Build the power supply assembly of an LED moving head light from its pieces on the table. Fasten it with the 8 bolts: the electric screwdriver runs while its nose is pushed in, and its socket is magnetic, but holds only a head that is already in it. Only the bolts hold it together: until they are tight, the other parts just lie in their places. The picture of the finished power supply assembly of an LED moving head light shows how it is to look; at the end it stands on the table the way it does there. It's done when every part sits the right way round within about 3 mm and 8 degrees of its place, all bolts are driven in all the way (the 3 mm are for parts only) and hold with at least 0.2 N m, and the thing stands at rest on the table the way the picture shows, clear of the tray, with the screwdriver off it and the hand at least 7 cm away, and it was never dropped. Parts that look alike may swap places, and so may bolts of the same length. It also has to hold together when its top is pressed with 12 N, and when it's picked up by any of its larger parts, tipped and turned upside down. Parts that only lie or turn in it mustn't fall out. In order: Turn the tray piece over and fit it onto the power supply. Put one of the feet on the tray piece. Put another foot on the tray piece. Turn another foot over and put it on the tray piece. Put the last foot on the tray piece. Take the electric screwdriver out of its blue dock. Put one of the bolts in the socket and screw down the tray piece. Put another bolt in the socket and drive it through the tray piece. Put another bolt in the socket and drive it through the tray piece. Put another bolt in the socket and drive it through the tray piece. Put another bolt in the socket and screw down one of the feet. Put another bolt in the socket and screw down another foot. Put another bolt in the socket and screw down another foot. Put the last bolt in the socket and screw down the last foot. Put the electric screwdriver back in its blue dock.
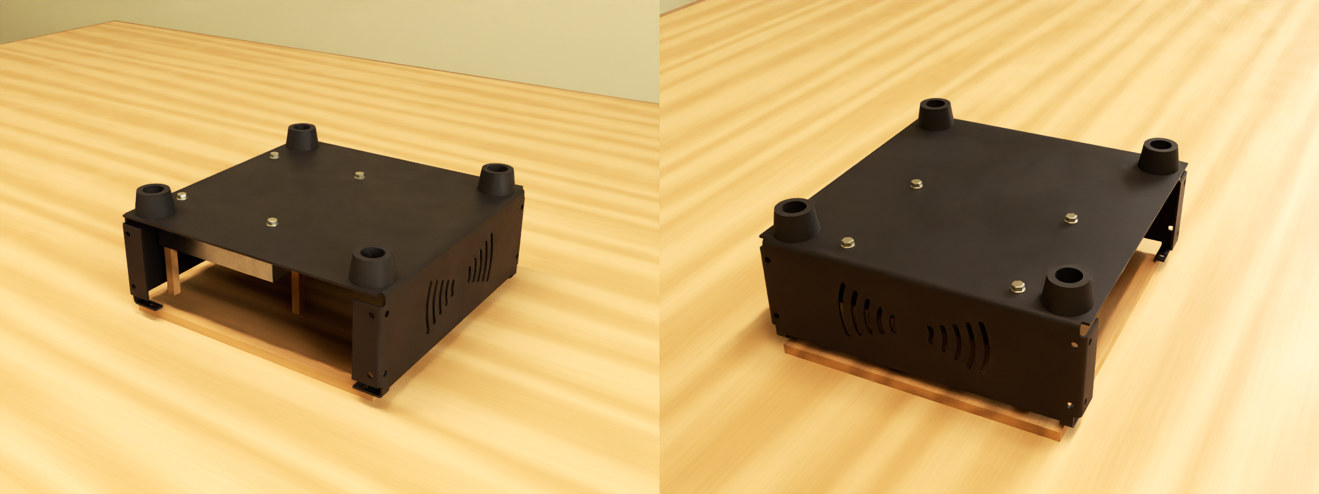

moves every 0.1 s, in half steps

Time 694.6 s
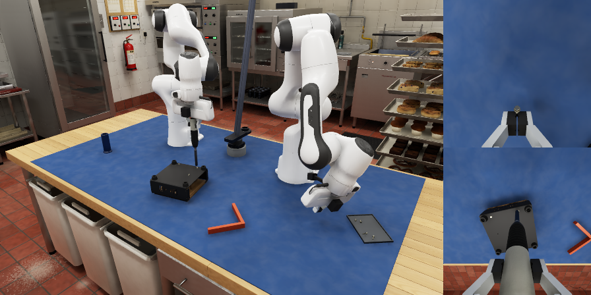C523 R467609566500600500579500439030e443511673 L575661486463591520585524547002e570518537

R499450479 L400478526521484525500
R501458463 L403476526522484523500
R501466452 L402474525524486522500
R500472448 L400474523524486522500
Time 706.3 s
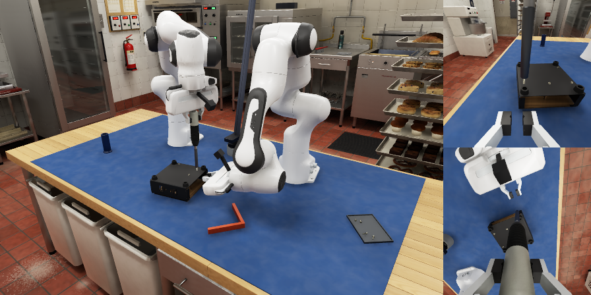C523 R471588520499600501426499433030e439525635 L482639510413518546546499589013e551523536

R445520572 L588512474508496476500
R445520572 L598518481512494464503
R443518571501500499500 L602518485512490458500
R442520572 L605518486514488456500
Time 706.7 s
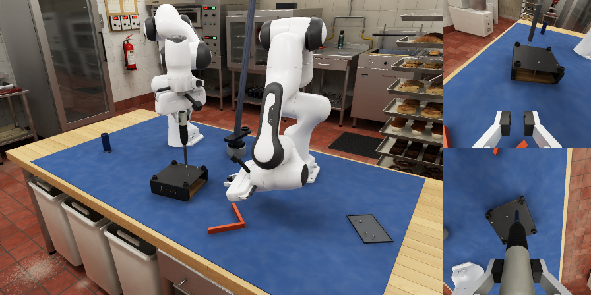C523 R459593535499600500426500433030e437517651 L502642506416534543539482590016e559519539

R440522571 L604518487512486455496
R443522568 L602518488512486455495
R446520568 L602518488511484456500
R446522568 L602518485511480456500
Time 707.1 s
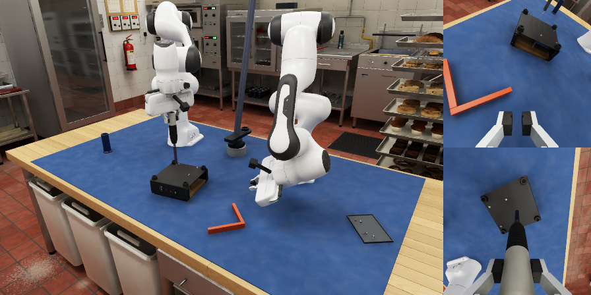C523 R447598550500600501426500433030e437512664 L524646504425554539520463591011e567515545

R455526557 L601518487508478456500
R465530542 L599518488508478456500
R481528521 L602516488507478458500
R493526507 L602518485504476458503
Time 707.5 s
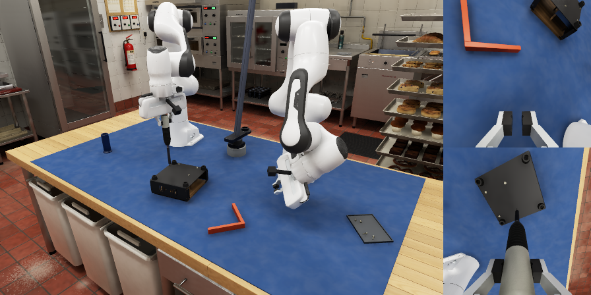C523 R439604559500600501425500433030e437511671 L545649501439572532493455589011e574513551

R499516501 L604520484502474459500
L604520484502472459496
L604518484501470460500
L604518484499470462500
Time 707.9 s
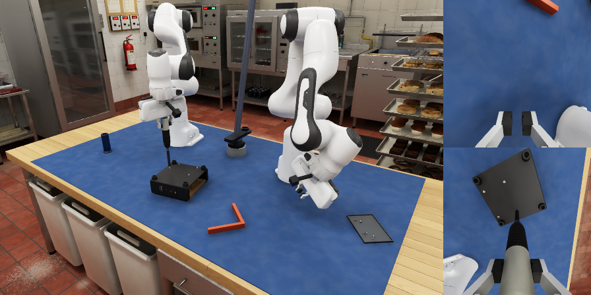C523 R439606559500600501426500433030e437511670 L567653498456587523462459583009e579512553

L606516487498468463500
L608516488497468462500
L608516486494468464500
L608518483492466466500
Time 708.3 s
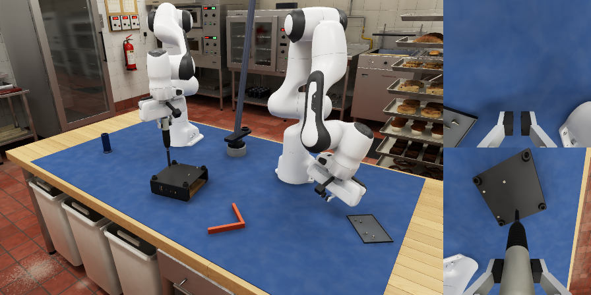C523 R439606559500600501426500433030e437511670 L590657496475596513435473571009e581513552

L608518483489464466503
L605518486489466466503
L588524488489472471503
L570530492491478479497
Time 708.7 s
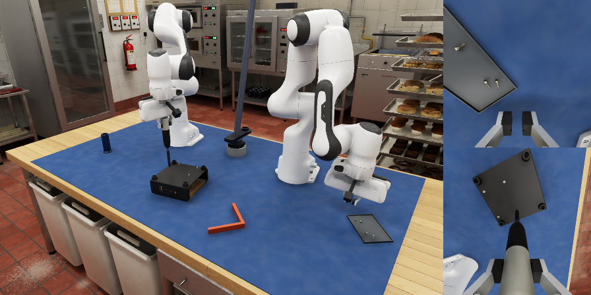C523 R439606559500600501426500433030e437511670 L611661493495600502416494554012e581515544

L540534495493486487500
L517532498
L503522497
hold
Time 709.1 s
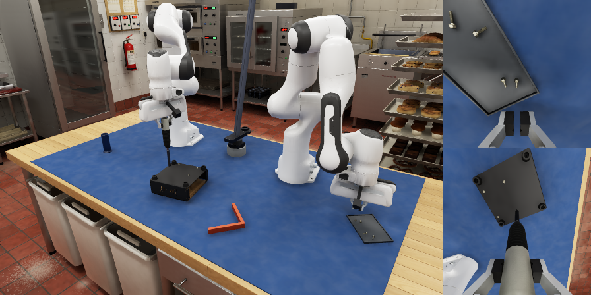C523 R439606559500600501426500433030e437511670 L616667493500600500413500549007e580520534

hold
hold
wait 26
R501500501
R501504504
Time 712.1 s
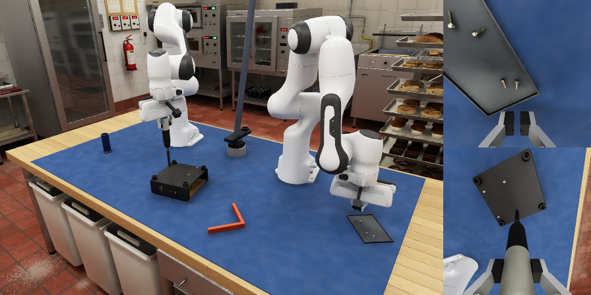C523 R439606559500600501426500433030e437511670 L616667492500600499413500549007e580520533

R501510504
R501512501
R500514500
R500512500
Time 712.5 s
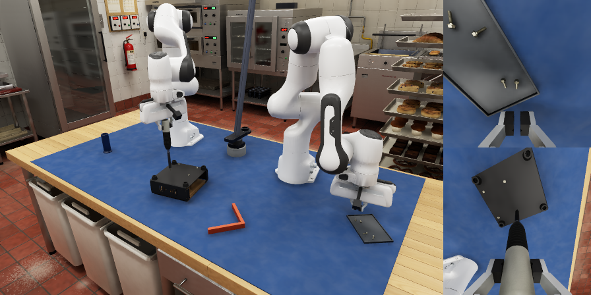C523 R439609559500600501426500433030e437511669 L616667492500600499413500549007e580520533

R500510500
R500508500
R500506500
R497502500
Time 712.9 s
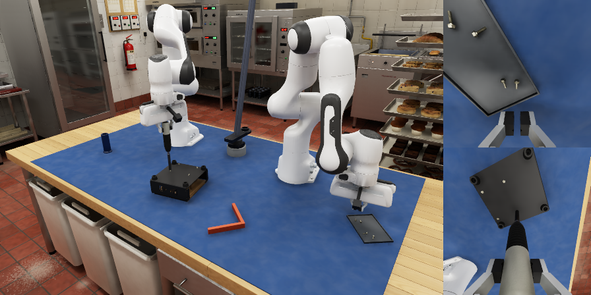C523 R439611559500600501426500433030e436511668 L616667492500600499413500549007e580520533

R499500499
R501502499
R504502502
R504502504
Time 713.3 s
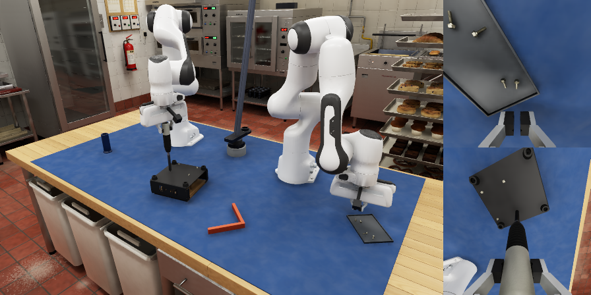C523 R439611559499600501426500433030e436511668 L616667492500600499413500549007e580520533

R500502506
R496500504
R494500500
R496502496
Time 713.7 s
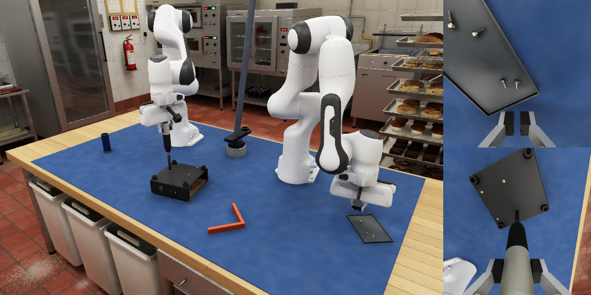C523 R439611560500600500426500433030e437511669 L616667492500600499413500549007e580520533

R500502494
R504500499
R506500500
R504500504
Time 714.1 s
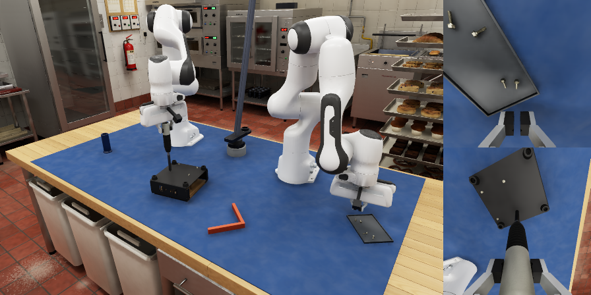C523 R439611559499600501426500433030e436511668 L616667492500600499413500549007e580520533

R500500503
R497500503
R497500500
hold
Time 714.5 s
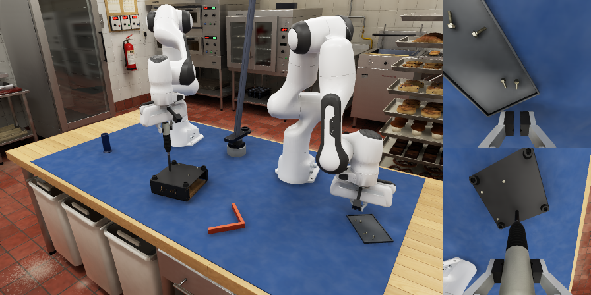C523 R439611560500600500426500433030e437511669 L616667492500600499413500549007e580520533

hold
hold
hold
hold
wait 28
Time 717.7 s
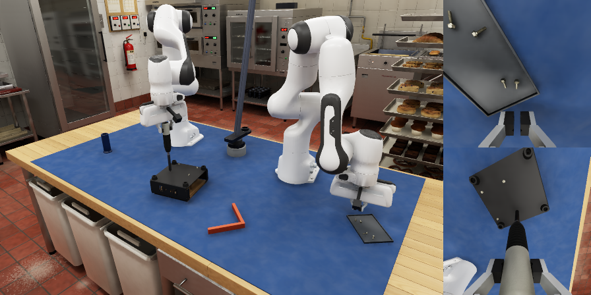C523 R439611560500600500426500433030e436511669 L616667492500600499413500549007e580520533

hold
hold
hold
hold
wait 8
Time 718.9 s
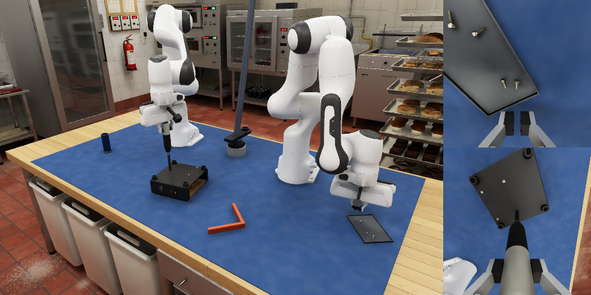C523 R439611560500600500426500433030e436511669 L616667492500600499413500549007e580520533

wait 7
R500502500
R500506500
R501508501
R500508503
R500508503
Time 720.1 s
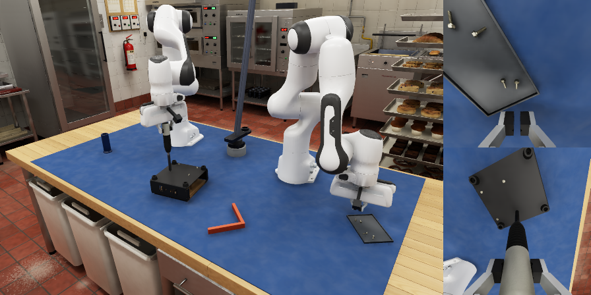C523 R439612560500600500426500433030e436511668 L616667492500600499413500549007e580520533

R500508503
R500508503
hold
hold
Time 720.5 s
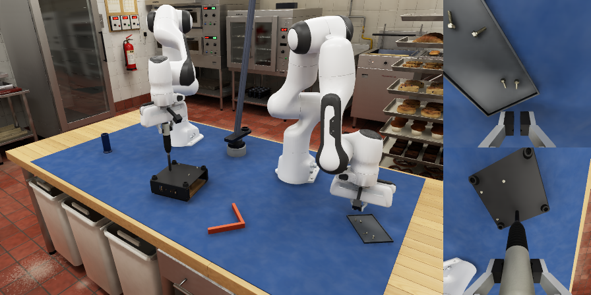C523 R439612560500600500426500433030e436511668 L616667492500600499413500549007e580520533

hold
hold
R500508503
R500510503
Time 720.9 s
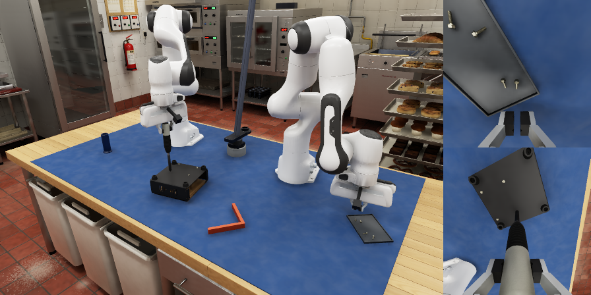C523 R439612560500600500426500433030e436511668 L616667492500600499413500549007e580520533

hold
hold
R500510503
hold
